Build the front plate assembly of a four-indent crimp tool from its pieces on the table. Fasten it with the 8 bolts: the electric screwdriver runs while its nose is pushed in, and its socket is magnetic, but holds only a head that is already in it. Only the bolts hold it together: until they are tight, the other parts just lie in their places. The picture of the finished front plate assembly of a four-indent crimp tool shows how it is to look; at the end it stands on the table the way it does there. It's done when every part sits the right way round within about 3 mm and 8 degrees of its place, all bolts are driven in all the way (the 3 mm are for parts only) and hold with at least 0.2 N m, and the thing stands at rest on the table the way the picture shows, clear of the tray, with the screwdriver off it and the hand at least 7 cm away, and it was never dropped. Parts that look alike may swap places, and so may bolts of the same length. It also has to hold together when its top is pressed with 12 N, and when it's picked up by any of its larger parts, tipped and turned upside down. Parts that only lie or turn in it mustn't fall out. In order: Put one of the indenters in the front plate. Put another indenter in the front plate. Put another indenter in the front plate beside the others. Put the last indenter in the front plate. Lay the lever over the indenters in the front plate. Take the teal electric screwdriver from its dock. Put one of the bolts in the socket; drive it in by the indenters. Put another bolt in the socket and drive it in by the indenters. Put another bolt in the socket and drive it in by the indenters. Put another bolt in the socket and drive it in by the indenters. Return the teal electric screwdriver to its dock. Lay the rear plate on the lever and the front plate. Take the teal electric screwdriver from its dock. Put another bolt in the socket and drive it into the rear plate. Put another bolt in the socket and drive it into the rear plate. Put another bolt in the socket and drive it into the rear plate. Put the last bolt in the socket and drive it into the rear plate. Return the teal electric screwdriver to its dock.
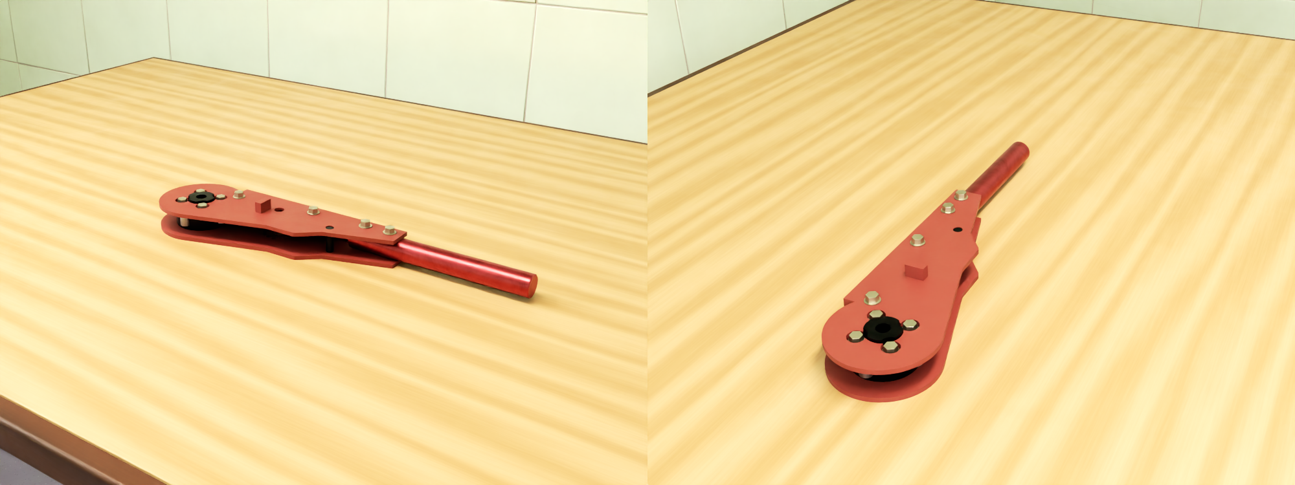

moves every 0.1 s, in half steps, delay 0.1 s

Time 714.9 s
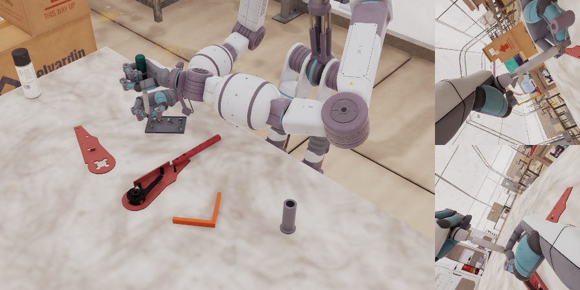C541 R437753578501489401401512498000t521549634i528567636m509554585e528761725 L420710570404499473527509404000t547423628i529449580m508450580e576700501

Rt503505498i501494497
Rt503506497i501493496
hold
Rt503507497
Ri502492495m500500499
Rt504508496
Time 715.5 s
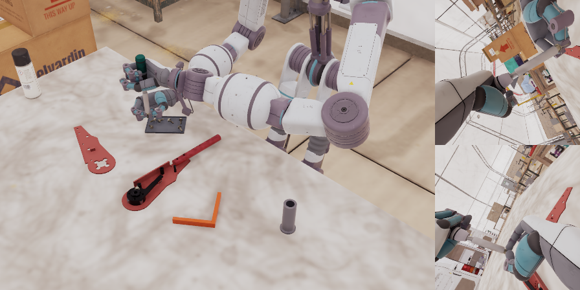C541 R437753578501489401401512498000t521549634i528567636m509554587e528761725 L420711570404499473527509404000t547423628i530449580m507450580e576700501

Rt504509496i502491494 Lm501499499
Rm500500499 Li501491495
Ri501490494
Rt504510495m500500499
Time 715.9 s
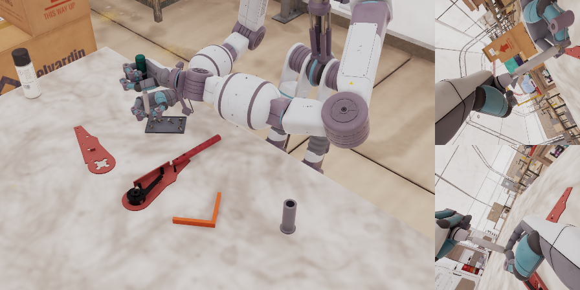C541 R437753578501489401401512498000t522549634i528567635m509554586e528761725 L420710570404500473527509404000t547423628i530449580m508450580e576700501

Rt504511495i503489493m500500499 L500496500
Ri503488493 L500492500
Rt504512494m500500499 L500490500e496486495
Rt503508495i496493495 L502490499i500492494
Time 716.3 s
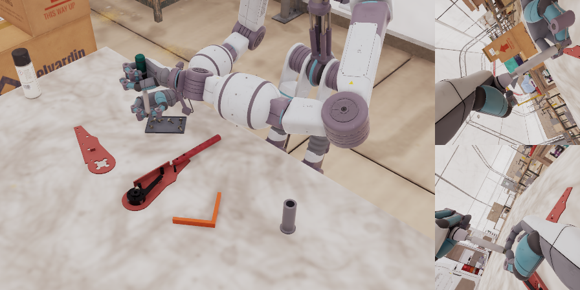C541 R437753578501489401401512498000t522550634i533565635m509554585e528761725 L420710570404500473527509404000t547423628i530449580m508450580e576700501

Rt504508495i494496497 L499492498500500500500m499500498
Rt505507496i495496497
Rt506505498i499496498m500500501
Rt505503498i499497498m500500502 L501498502
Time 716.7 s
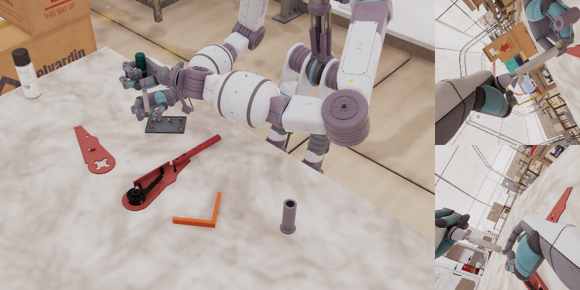C541 R437753578501489401401512498000t519550633i529566635m509554584e528761725 L420709570404500473527509404000t547423628i529449580m507450580e575698500

Ri500496498m500500503
Li502492494
Ri501495497
Rt502505498i501494497 Lm501500499
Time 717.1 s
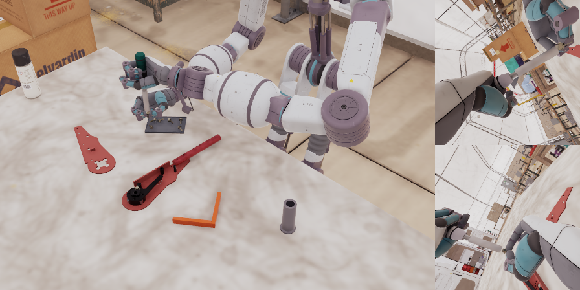C541 R437753578501489401401512498000t522549633i528567636m509554587e528761725 L420709570404499473527509404000t547423628i530449580m507450580e575698500

Ri501494496
Rt501506497i502493496
Rt501507497 Lm500499499
Rt500507497i501492495m500500499
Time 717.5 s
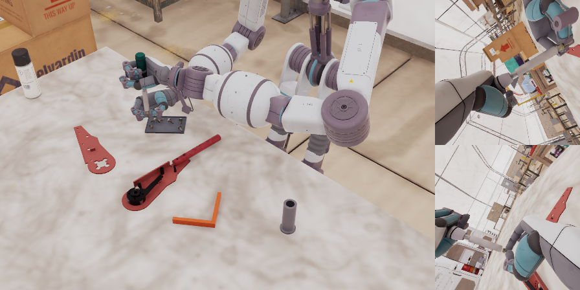C541 R437753578501489401401512498000t522549634i528567636m509554587e528761725 L420709570404499473527509404000t547423628i530449580m508450580e575698500

Ri501492495
Rt500508496
Ri502490494m500500499
hold
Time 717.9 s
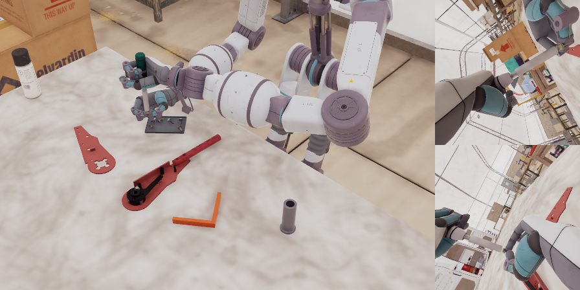C541 R437753578501489401401512498000t521549633i528567636m509554586e528761725 L420709570404499473527509404000t547423628i530449580m508450580e575698500

Rt501509496i502489493m500500499
Rm500500499
Rt501510495i503488492 Li500491495
Rm500500499
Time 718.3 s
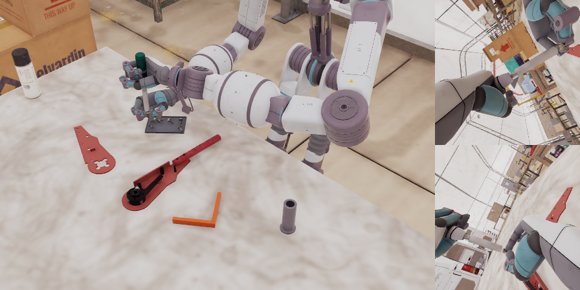C541 R437753578501489401401512498000t521549633i528567636m509554585e528761725 L420709570404499473527509404000t547423628i530449580m508450580e575698500

Rt500511495i502487492m500500499
Ri501489493
Rt503508497i499493496
Rt508505498i497498498
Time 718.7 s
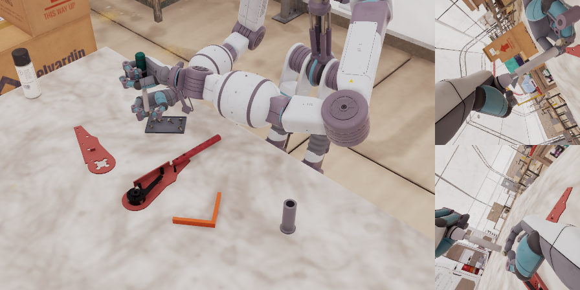C541 R437753578501489401401512498000t517551632i531563634m509554584e528761725 L420709570404499473527509404000t547423628i529449580m508450580e575698500

Rt508502499i497500499m500500501 Li502492494
Rm500500503
hold
Rt503504498i501495497m500500503
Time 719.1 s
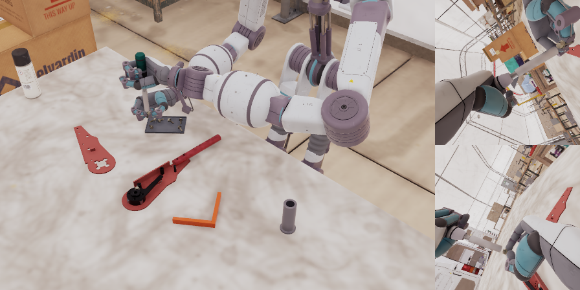C541 R437753578501489401401512498000t521549633i527567636m509554586e528761725 L420709570404499473527509404000t547423628i530449580m508450580e575698500

hold
Rt501505498i501494497
Rm500500499 Lm499500499
hold
Rt501506497i502493496
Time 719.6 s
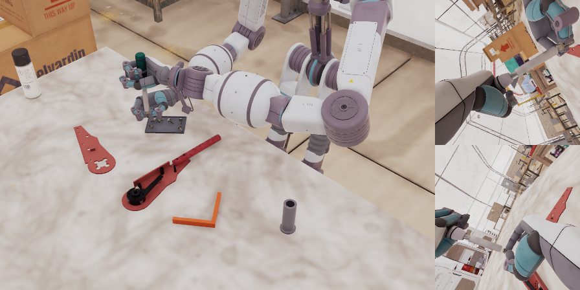C541 R437753578501489401401512498000t522549634i527567636m509554588e528761725 L420709570404499473527509404000t547423628i530449580m507450580e575698500

hold
Ri502492495
Rt501507496 Lm501500499
Ri501492495m500500499
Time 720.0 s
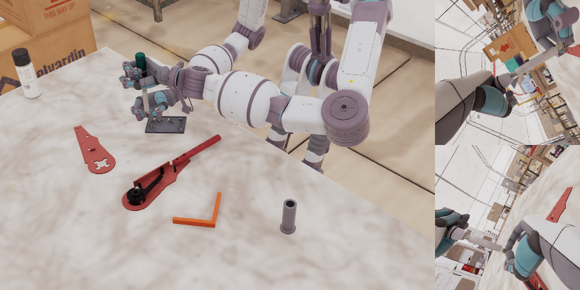C541 R437753578501489401401512498000t521549633i529567636m509554587e528761725 L420709570404499473527509404000t547423628i530449580m507450580e575698500

Rt501508496i501491495
Ri501491494m500500499
Rt501509496i501490494m500500499
Lm500499499
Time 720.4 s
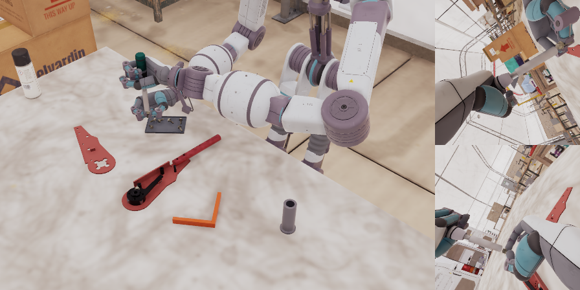C541 R437753578501489401401512498000t520550633i529567636m509554586e528761725 L420709570404499473527509404000t547423628i530449580m508450580e575698500

Rt501510495i501489493m500500499
Rt501509496i501490494m500500499 Li500492494
Rt503506497i502493495
Rt504503499i501496498m500500501
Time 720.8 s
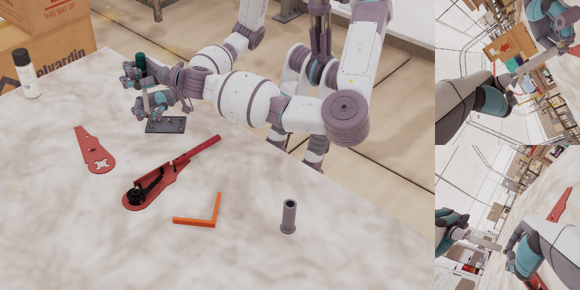C541 R437753578501489401401512498000t518550633i528566636m509554585e528761725 L420709570404499473527509404000t547423628i529449580m508450580e575698500

Rt505503499m500500502
Li501492494
Rm500500502
hold
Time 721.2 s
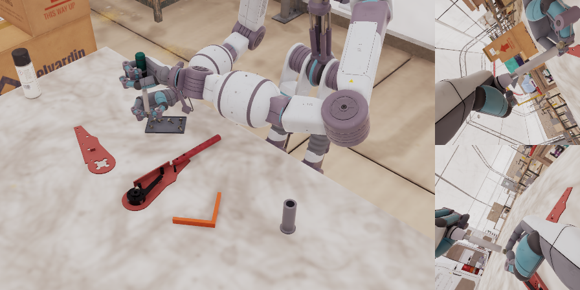C541 R437753578501489401401512498000t520549633i528567636m509554587e528761725 L420709570404499473527509404000t547423628i529449580m508450580e575698500

Rt503505498i501495497
Rt502505498 Li502492494
Rt502506497i501494496
Rm500500499 Lm499500499
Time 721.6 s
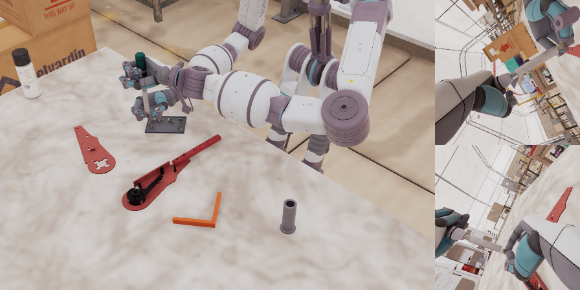C541 R437753578501489401401512498000t520549633i528567636m509554588e528761725 L420709570404499473527509404000t547423628i530449580m508450580e575698500

Rt502507497i501493496
Ri501492495
hold
Rt502508496i502491494m500500499
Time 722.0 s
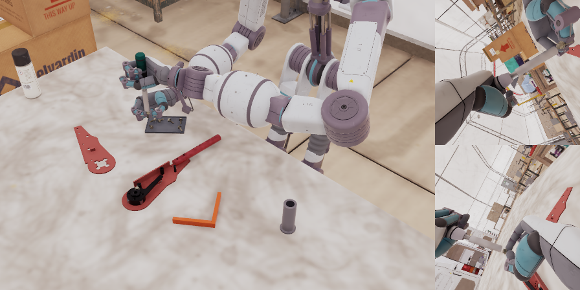C541 R437753578501489401401512498000t520549633i527567636m509554587e528761725 L420709570404499473527509404000t547423628i530449580m507450580e575698500

hold
Rt502509496i502490494m500500498 Lm501500499
hold
Rt502508496i501491494
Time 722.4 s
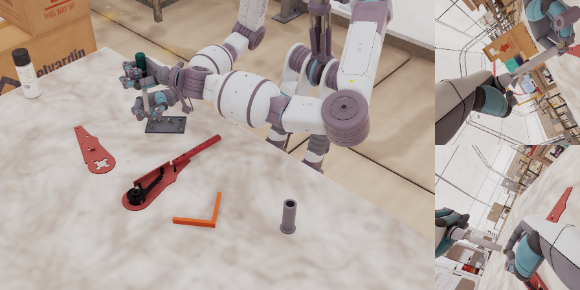C541 R437753578501489401401512498000t519550633i528566636m509554585e528761725 L420709570404499473527509404000t547423628i530449580m508450580e575698500

Rt503505498i501494497
Rt504503499i501496498m500500501 Li500492494m500499499
Rm499500502
Rm499500503
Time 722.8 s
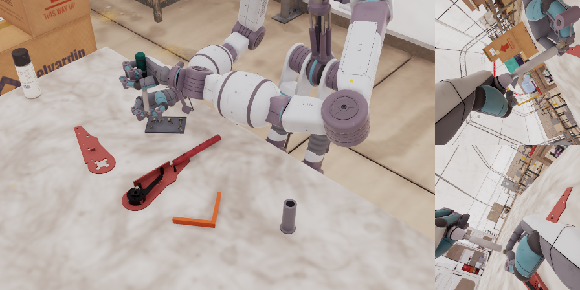C541 R437753578501489401401512498000t520549633i528567636m509554586e528761725 L420709570404499473527509404000t547423628i529449580m508450580e575698500

Rt503504498i501496497
Rt503505498i501495497m500500501
Rt502506497
Ri501494496
Ri501493496m500500499
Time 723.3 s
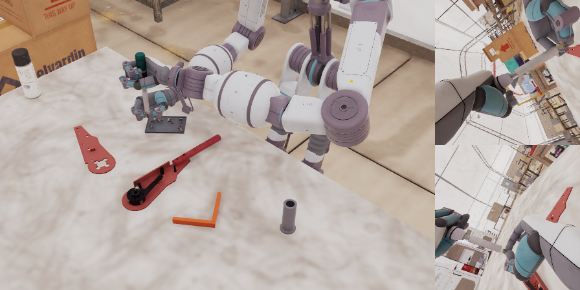C541 R437753578501489401401512498000t521549633i528567636m508554588e528761725 L420709570404499473527509404000t547423628i529449580m508450580e575698500

Rt502507497 Li502492494
Ri501492495
Rt502508496m500500499
Ri502491494
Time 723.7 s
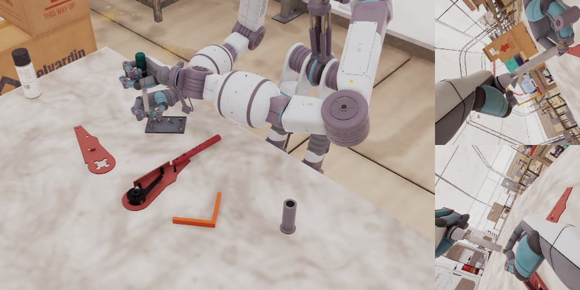C541 R437753578501489401401512498000t520549633i528566636m508554587e528761725 L420709570404499473527509404000t547423628i530449580m508450580e575698500

Rt502509496m500500499
Ri502490494m500500499
Lm499500499
Rt502507497i501493496
